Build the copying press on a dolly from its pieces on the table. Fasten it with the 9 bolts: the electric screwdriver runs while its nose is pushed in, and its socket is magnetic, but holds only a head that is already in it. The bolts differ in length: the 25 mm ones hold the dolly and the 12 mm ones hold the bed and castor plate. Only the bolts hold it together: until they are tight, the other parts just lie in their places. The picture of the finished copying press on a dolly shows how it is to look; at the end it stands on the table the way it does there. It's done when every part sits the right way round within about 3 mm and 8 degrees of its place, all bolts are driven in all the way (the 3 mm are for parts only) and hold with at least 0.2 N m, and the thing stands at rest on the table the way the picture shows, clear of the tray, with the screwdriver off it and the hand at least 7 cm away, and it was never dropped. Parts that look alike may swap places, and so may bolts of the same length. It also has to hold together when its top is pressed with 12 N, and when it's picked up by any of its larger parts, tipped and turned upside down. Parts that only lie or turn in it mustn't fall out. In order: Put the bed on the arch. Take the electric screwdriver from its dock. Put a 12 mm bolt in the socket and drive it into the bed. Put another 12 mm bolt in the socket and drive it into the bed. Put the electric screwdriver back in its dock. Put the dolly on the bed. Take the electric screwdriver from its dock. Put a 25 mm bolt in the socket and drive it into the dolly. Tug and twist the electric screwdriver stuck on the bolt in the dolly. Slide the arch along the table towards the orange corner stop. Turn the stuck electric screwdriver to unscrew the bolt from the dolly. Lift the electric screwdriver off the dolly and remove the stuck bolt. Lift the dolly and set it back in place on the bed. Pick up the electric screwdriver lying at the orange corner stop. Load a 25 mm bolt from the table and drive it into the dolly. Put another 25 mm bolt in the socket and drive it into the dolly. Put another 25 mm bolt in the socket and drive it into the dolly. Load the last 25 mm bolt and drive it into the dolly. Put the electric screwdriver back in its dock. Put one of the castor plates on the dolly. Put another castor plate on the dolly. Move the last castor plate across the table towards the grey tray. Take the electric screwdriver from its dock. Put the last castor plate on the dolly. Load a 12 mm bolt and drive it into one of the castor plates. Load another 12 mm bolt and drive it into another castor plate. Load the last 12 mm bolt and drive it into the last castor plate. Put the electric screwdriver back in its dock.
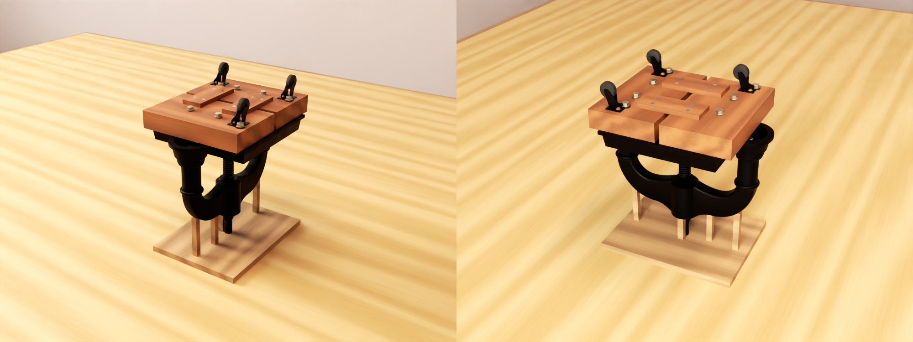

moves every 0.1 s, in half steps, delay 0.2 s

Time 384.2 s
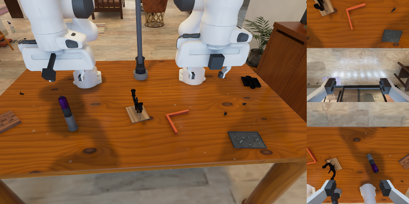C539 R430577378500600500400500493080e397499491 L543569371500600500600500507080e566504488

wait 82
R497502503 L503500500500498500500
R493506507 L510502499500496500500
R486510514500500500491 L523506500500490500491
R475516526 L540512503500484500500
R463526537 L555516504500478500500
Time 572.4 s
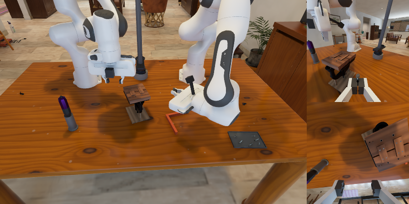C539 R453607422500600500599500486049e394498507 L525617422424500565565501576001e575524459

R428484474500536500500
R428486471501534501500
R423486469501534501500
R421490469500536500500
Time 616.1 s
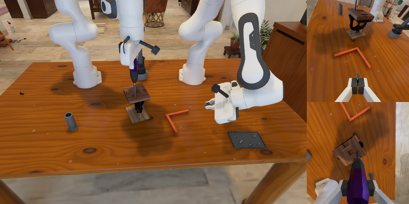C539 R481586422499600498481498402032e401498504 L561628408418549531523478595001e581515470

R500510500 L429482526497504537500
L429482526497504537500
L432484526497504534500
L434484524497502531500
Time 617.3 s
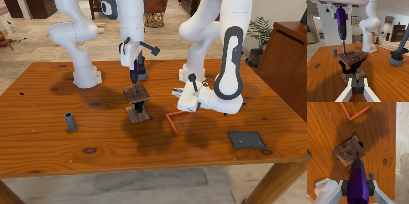C539 R481586421499600498480498402032e401498504 L525618421407500536536500593001e578517466

R499510501
hold
hold
hold
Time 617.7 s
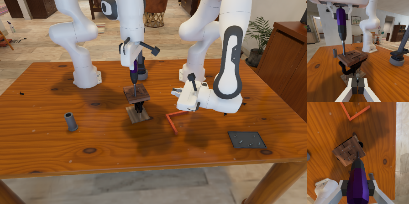C539 R481587421499600497480497402032e401498504 L524618421407500536536500593001e578517466

hold
hold
R499508501
hold
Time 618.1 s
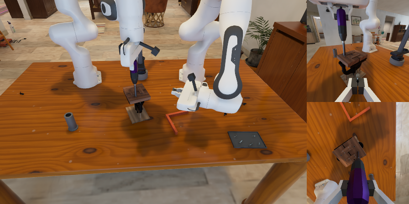C539 R481587421500600497480497402032e401498504 L524618421407500536536500593001e578517466

hold
hold
hold
hold
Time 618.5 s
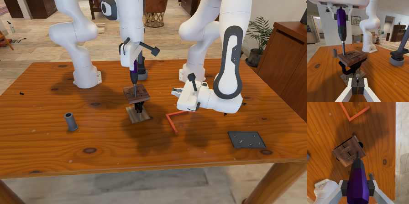C539 R481587421499600497480497402032e401498504 L524618421407500536536500593001e578517466

hold
hold
hold
hold
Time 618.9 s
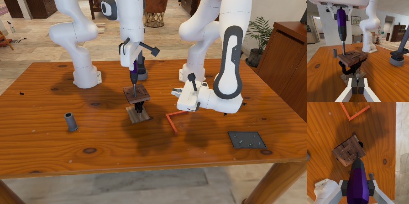C539 R481587422499600498481498402032e401498504 L524618421407500536536500593001e578517466

hold
hold
hold
hold
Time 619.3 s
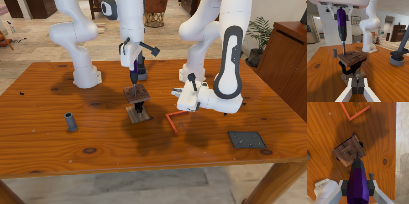C539 R481587422499600498481498402032e401498504 L524618421407500536536500593001e578517466

hold
hold
hold
hold
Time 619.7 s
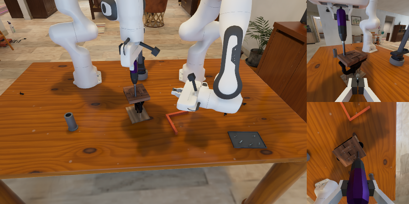C539 R481587421499600497480497402032e401498504 L524618421407500536536500593001e578517466

hold
hold
hold
hold
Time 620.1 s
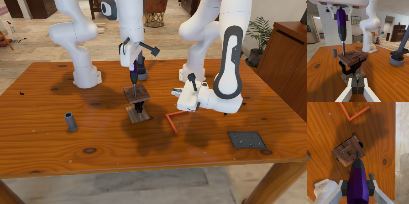C539 R481587422499600498480497402032e401498504 L524618421407500536536500593001e578517466

hold
hold
hold
hold
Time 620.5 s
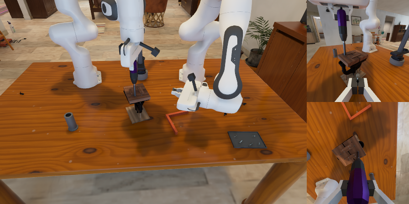C539 R481587422499600500481499402032e402498503 L524618421407500536536500593001e578517466

hold
hold
R499508499
hold
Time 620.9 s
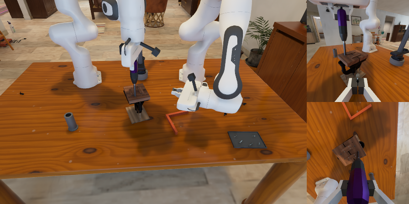C539 R481587422498600500482500402032e402498503 L524618421407500536536500593001e578517466

hold
hold
hold
hold
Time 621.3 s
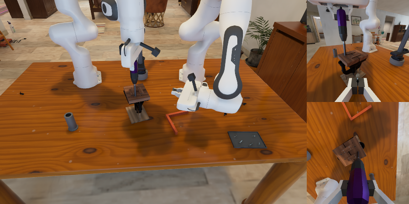C539 R481587421500600499481499402032e401498504 L524618421407500536536500593001e578517466

R501506499
hold
R500506503
R500506500
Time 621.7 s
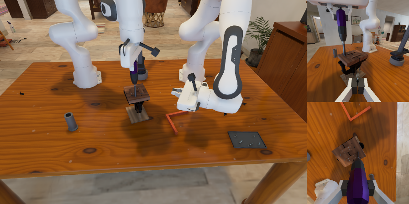C539 R481587421499600498480498402032e401498504 L524618421407500536536500593001e578517466

hold
hold
R501506501
R500508500
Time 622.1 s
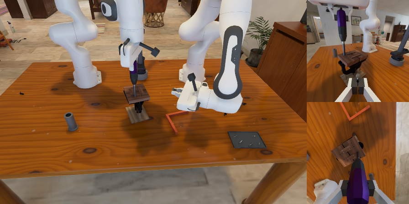C539 R481588422498600498481497402032e401498504 L524618421407500536536500593001e578517466

hold
hold
hold
hold
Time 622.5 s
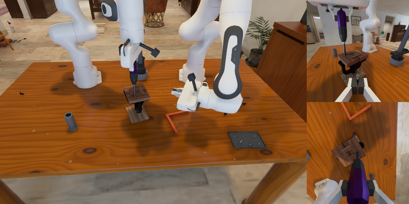C539 R481588422499600499481499402032e402498503 L524618421407500536536500593001e578517466

hold
hold
R499506501
R500508503
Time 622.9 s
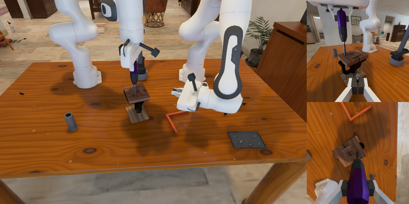C539 R481588422500600498481498402032e401498504 L524618421407500536536500593001e578517466

R500508503
hold
hold
hold
